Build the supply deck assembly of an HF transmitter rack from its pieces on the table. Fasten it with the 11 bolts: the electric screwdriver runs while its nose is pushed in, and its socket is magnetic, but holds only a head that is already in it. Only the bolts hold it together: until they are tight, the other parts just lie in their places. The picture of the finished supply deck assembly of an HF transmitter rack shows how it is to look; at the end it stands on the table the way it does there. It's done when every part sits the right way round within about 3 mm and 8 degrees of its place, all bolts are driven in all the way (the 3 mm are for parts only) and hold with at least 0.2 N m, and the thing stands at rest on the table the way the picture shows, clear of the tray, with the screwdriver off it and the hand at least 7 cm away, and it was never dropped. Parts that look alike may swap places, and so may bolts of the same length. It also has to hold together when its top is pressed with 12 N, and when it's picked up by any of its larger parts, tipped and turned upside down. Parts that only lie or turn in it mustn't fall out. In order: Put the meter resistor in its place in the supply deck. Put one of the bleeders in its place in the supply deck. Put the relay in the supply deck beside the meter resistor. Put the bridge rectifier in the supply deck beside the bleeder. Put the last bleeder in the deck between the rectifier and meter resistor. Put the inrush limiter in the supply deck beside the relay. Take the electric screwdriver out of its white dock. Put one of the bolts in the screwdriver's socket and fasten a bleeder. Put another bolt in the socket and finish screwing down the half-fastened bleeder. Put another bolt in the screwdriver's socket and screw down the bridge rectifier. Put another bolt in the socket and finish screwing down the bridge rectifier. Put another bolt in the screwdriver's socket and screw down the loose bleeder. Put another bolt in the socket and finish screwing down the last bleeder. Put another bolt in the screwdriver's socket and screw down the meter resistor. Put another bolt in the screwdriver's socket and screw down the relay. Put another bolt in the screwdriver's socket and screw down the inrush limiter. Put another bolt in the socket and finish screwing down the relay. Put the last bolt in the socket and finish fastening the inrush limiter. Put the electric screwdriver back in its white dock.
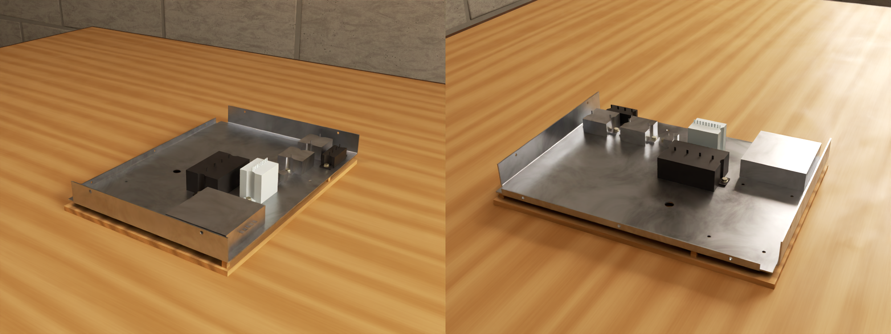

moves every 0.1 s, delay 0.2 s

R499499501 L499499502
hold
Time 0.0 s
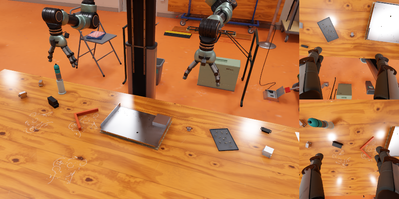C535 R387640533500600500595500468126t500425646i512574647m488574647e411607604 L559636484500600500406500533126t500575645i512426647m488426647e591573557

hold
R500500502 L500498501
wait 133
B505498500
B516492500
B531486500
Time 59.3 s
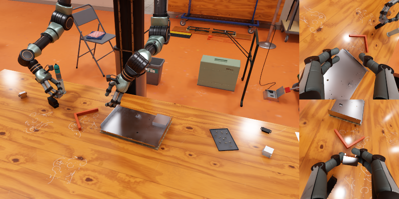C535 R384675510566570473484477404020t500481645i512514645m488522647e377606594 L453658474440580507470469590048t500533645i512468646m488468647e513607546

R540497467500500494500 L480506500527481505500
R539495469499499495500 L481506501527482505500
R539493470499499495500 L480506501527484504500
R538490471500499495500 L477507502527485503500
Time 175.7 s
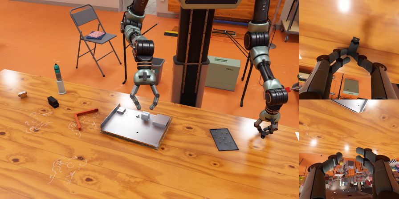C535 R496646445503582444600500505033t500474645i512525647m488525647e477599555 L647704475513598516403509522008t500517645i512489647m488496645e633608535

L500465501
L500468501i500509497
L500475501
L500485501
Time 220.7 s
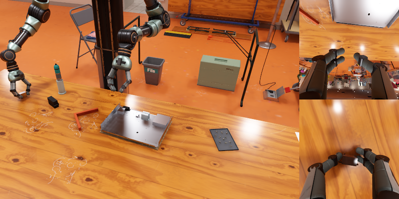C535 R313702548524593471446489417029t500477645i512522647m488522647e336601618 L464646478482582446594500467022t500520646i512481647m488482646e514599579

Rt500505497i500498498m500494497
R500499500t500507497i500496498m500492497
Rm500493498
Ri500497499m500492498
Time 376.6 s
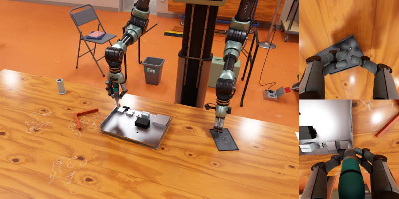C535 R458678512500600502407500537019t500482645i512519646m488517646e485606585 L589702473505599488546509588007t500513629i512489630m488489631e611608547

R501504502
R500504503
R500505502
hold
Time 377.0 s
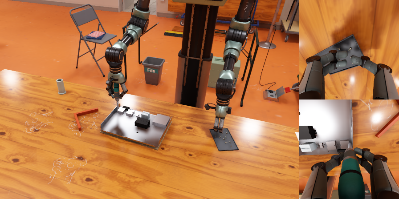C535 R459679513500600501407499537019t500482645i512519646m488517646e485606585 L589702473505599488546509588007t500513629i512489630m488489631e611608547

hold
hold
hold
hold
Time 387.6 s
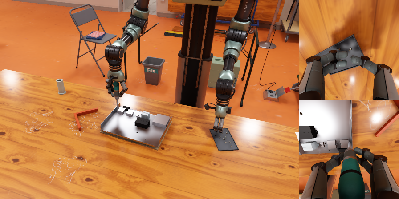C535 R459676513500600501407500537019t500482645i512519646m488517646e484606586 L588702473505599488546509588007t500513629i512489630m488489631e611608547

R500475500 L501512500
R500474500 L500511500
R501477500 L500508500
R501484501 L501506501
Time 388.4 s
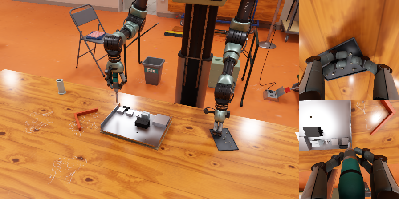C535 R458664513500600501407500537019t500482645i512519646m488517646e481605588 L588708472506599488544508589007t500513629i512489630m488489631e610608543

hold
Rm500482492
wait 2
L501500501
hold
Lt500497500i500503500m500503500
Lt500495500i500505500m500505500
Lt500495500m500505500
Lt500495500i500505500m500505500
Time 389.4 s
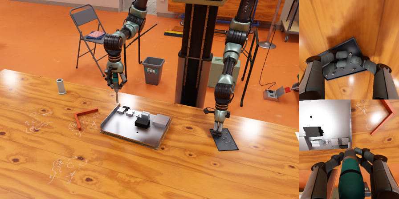C535 R458664513500600501407500537019t500482645i512519646m488516646e481605588 L588708473506599488544508589003t500510629i512491630m488491631e610608543

Lt500500499i500501500m500501500
L501499501t500499499i500502499m500502499
L501499501t500496498i500504498m500504498
Lt500495498
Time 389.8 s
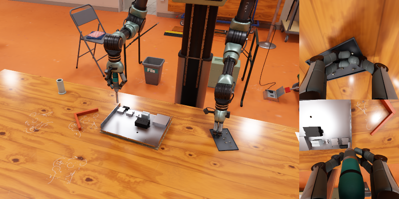C535 R458664513500600501407500537019t500482645i512519646m488516646e481605588 L588708472506599488544508589000t500507629i512494630m488494631e610608543

L500500501
Lt500499499i500501499m500501499
Lt500499500i500501499m500502499
hold
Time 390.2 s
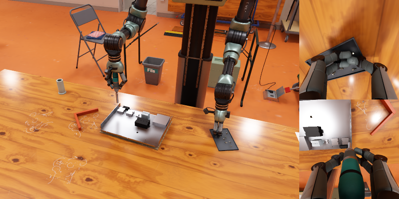C535 R458664513500600501407500537019t500482645i512519646m488516646e481605588 L588708473506599488544508589000t500504628i512497630m488496630e610608543

hold
Li500501500
Lt500498499i500502500m500503499
hold
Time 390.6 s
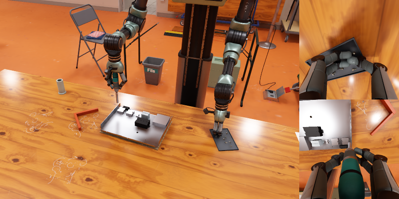C535 R458664513500600501407500537019t500482645i512519646m488516646e481605588 L588708473506599488544508589000t500504628i512497629m488496630e610608543

Lt500497498i500502499
Lt500498499
Li500501500
hold
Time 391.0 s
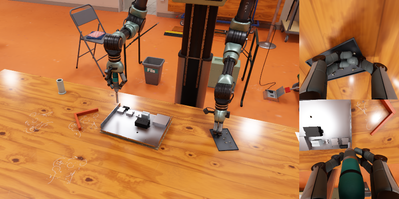C535 R458664513500600501407500537019t500482645i512519646m488516646e481605588 L588708473506599488544508589000t500504628i512499629m488496630e610608543

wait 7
Lt500499499i500499499m500502499
Lt500503500i500496500m500498500
Lt500507501i500492501m500494500
Lt500508501i500491501m500493500
Li500493501
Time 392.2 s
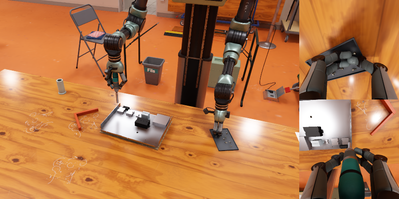C535 R458664513500600501407500537019t500482645i512519646m488516646e481605588 L588708473506599488544508589000t500507628i512495629m488495630e610608543

Lt500505502
Lt500503501
hold
hold
hold
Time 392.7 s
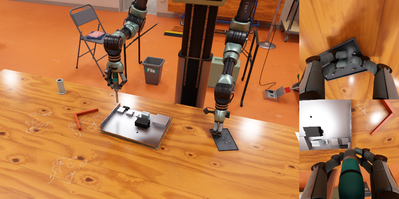C535 R458664513500600501407500537019t500482645i512519646m488516646e481605588 L588708473506599488544508589008t500513629i512488630m488489630e610608543

L501498501
L501493501
L501488500
L501484500t500499500
L501485501
hold
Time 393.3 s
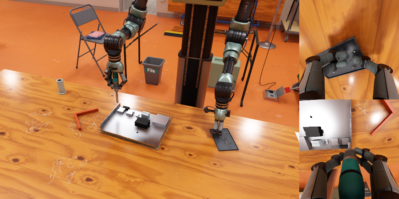C535 R458664513500600501407500537019t500482645i512519646m488516646e481605588 L588704473506599488544508589008t500514630i512488630m488489630e610608546

L501498501
L501499500
hold
hold
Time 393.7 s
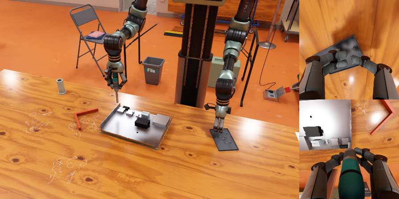C535 R458664513500600501407500537019t500482645i512519646m488516646e481605588 L588701473506599488544508589007t500513630i512488630m488489630e610608547

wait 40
Ri500477491
hold
hold
hold
hold
hold
hold
hold
hold
hold
hold
hold
hold
hold
hold
hold
L500502501501502501500
L500504502504505501500
L501506503506508502500
L501508504507510502500
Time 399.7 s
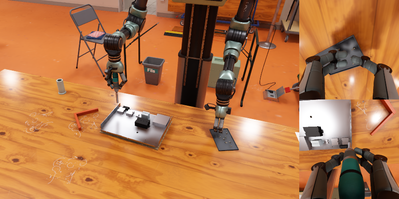C535 R458664513500600501407500537019t500482645i512520646m488517646e481605588 L588702473505599489546508588007t500513630i512488630m488489630e611608546

L501509503506509502500
L500508502505507502500
L500507502503504502500
L501507502
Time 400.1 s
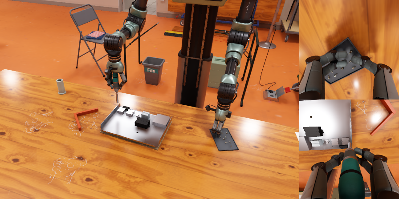C535 R459664513500600501407500537019t500482645i512520646m488517646e481605588 L588706474501600499558500581007t500513630i512488630m488489630e612609540

L501504501500501500500
hold
hold
hold
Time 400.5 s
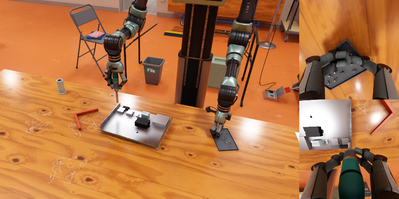C535 R458664513500600501407500537019t500482645i512520646m488517646e481605588 L588708474500600500560500580007t500513629i512488630m488489630e612609539

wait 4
L500500502
Lt500500501i500501500
Lt500496500i500505500m500504500
hold
Lt500496500i500505500m500505500
Lt500496500i500504500m500504500
L501500500t500501500i500500501m500500501
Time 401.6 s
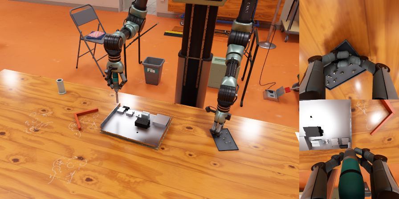C535 R458664513500600501407500537019t500482645i512520646m488517646e481605588 L588708475501600500560500580000t500508629i512493630m488493630e612609539

Lt500499499i500502499m500501499
Lt500497498i500503499m500503499
Lt500495497i500504498m500504498
Lt500497499i500502499m500503499
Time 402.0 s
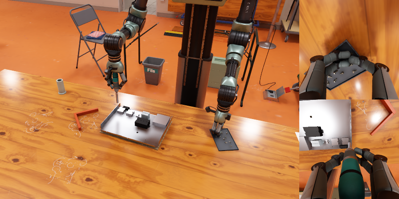C535 R458664513500600501407500537019t500482645i512520646m488517646e481605588 L588708475500600500560500580000t500507628i512495630m488495630e612609539

Lt500499500i500501500m500501500
hold
hold
Ri500477490 Lt500498499
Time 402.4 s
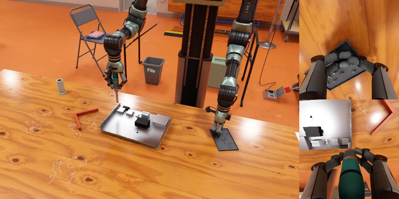C535 R458664513500600501407500537019t500482645i512520646m488517646e481605588 L588708475500600500560500580000t500506628i512496629m488496630e612609539

hold
hold
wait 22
R503497497499499498500 L501496501
R509494490498497496500 L501487500
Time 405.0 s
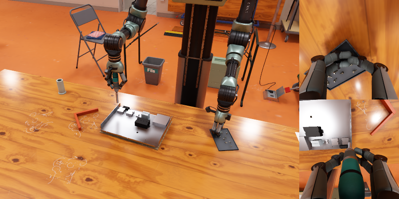C535 R458664513500600501407500537019t500482645i512520646m488517646e481605588 L588708475500600500560500580000t500506628i512496630m488496630e612609539

R517490480497495492500 L500475500500499500500
R524486471495493489500 L499465499
R528484466494492486500 L493463495502494503500
R530484463493491485500 L480469486504486508500
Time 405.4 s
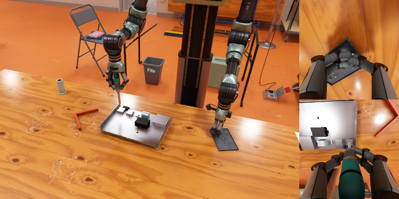C535 R463661506509600498406509532019t500482645i512520646m488517646e482606582 L588701475501600500559500581000t500506628i512496630m488496630e612608543

R531483461492490485500 L469475479506479511500
R531483462491490485500 L464480476508477512500t500498499i500502499m500502499
R532482461489490485500 L462480476510476513500t500497499
R531483461489491486500 L464480476511475512500i500503499m500503499
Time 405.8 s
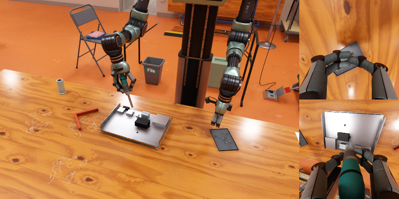C535 R476655490531595490407532517019t500482645i512520646m488517646e484606569 L578689468489599505540500592000t500506628i512496630m488496630e610608536

R531483461488491486500 L465481476512476512500t500496498
R531483461488490486500 L465481476512476511500
R530485462488490486500 L466482477513477510500t500497498
R530485461487490486500 L464481475515477511500
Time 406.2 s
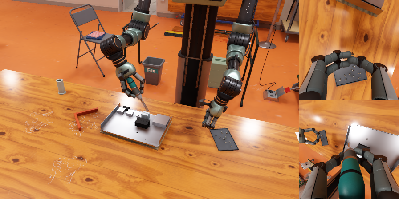C535 R489649475549585482413550500019t500482645i512520646m488517646e487605560 L563682459471595512510490599000t500505629i512497630m488497630e607607525

R529489466488492488500 L466482476515478510500
R530495471490494491500 L469483478514480509500
R529502478493496494500 L473485482513483508500
R522507488496498497500t500524489 L480488487510487506500
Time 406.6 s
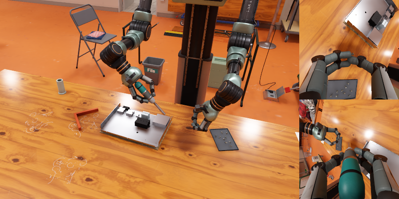C535 R501644458568570477426564478019t500482645i512520646m488517646e489602547 L548675449452586519480469593000t500505629i512497630m488497630e602603510

R513507496 L487492493507492504500
R506504501 L492494497504496502500
R502501502 L497497500501498501500
R501500502 L498497500
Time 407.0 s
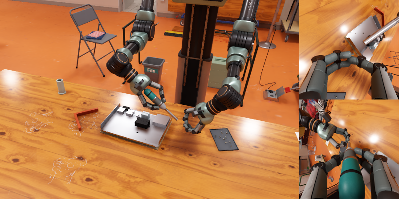C535 R511646451573564476431567471019t500482645i512519646m488516646e494600541 L538670442441578522466451580000t500505629i512497630m488497630e599598500

R502500501 L499498500500499500500
R502500501 L499498500501499500500
R502500501 L499499500
R502500501 L499498500
